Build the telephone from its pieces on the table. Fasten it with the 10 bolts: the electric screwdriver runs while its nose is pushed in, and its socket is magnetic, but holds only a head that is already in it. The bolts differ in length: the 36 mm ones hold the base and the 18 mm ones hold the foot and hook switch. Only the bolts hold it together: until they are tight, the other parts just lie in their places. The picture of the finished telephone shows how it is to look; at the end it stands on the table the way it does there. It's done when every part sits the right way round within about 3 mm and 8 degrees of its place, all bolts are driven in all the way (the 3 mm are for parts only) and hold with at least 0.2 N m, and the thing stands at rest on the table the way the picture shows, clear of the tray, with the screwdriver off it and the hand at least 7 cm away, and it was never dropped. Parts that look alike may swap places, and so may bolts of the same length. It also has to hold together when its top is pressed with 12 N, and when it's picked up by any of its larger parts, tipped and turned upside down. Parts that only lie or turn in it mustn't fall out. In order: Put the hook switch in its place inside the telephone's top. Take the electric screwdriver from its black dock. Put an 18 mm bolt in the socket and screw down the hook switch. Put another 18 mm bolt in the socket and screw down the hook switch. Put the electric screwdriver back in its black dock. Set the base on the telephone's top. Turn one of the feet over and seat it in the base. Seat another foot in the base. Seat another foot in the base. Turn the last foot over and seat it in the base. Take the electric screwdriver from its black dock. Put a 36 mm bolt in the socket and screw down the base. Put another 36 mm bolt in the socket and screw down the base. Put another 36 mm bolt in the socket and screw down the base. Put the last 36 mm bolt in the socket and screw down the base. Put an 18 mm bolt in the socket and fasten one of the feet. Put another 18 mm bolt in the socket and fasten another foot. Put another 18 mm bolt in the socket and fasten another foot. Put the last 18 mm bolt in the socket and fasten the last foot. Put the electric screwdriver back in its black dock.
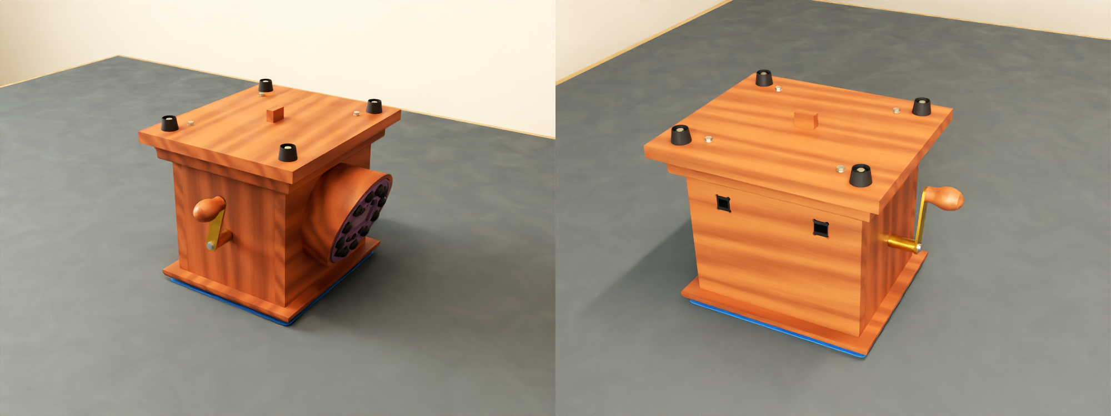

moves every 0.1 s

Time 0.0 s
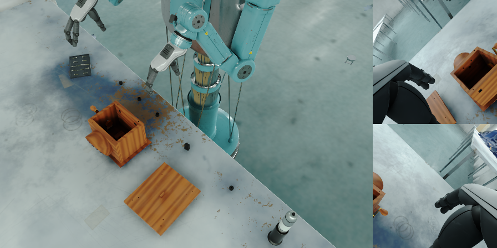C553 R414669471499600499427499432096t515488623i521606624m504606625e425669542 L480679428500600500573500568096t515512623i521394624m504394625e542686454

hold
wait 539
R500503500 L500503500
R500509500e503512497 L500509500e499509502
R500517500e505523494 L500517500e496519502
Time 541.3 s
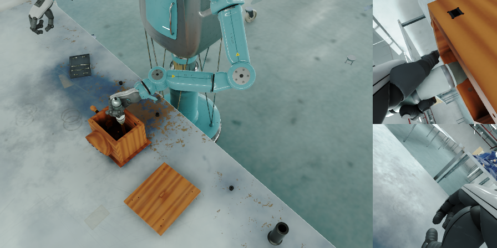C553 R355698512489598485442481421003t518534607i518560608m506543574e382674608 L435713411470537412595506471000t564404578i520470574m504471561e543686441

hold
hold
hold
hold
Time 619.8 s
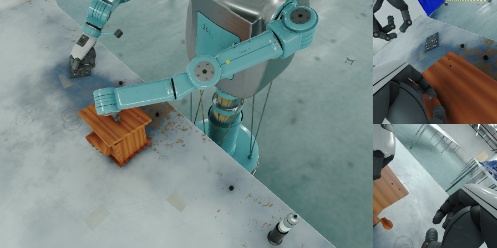C553 R407698456489598485441481421003t518534607i518560608m506543574e434674553 L435714420511599505562497422006t519468607i518440609m506455563e509655413

hold
hold
hold
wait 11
Lt500489493
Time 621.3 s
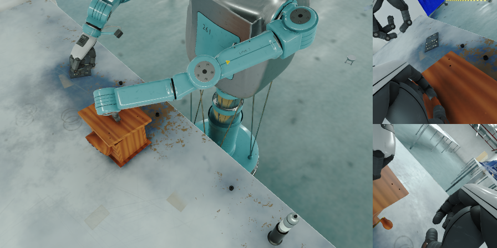C553 R407698456489598485441481421003t518534607i518560608m506543574e434674553 L435714420511599505562497422006t519468607i518440609m506455563e509655413

hold
L500498500500499500500
L500499500501498499500e502499495
L500499500501497499500e502499494
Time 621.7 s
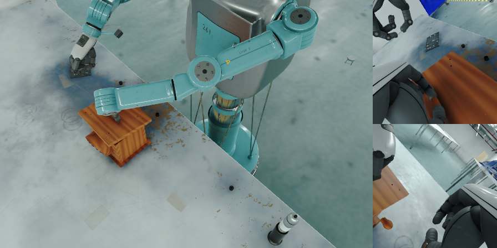C553 R407698456489598485441482421003t518534607i518560608m506543574e434674553 L435714420512599506564497423006t518468607i518440609m506455563e510655412

L500499499501496500500
L500498500501496500500
L501499499501497499500
L500499500501497499500e502499496
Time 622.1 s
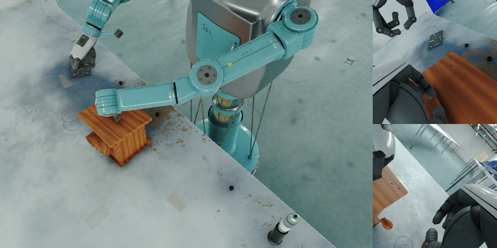C553 R407698456489598485441481421003t518534607i518560608m506543574e434674553 L435714419512599507567497426006t518468607i518440609m506455563e512657409

L500499501501497500500
L500499500501496500500i503512492
L500499500501496500500e503499495
L500499500501497499500t500489493
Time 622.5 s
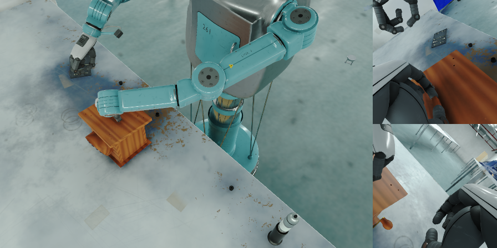C553 R407698456489598485441481421003t518534607i518560608m506543574e434673553 L435715420512599509571498430005t518468607i520440609m506455563e513657407

L500498500501497499500
L501500500e503500493
L501501499501498500500
L500501500
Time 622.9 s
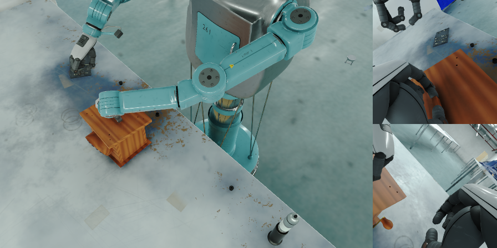C553 R407698456489598485441482421003t518534607i518560608m506543574e434674553 L435715420513599511574498432005t517468607i520440609m506455563e514657405

L500500500
L500500501
L500500500
hold
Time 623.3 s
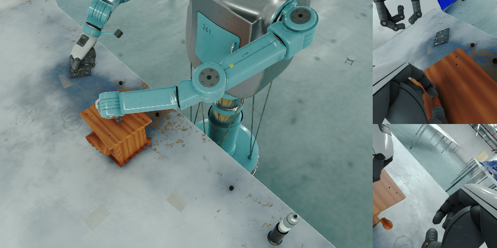C553 R407698456489598485441481421003t518534607i518560608m506543574e434674553 L435716420513599511574498432005t517468607i520440609m506455563e514657405

L500499500
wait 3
L500499500499500500500
hold
Lt502489494
